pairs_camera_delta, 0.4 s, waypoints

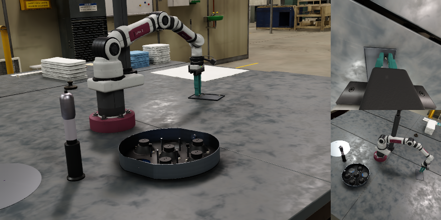R 157 -84 1831, 5 96 27, 51 -25 82, 13. Camera 435, -5 -96 -27

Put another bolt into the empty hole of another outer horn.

position x=+0 y=-8 z=-2 rotation rx=-1.3 ry=-0.9 rz=-4.5
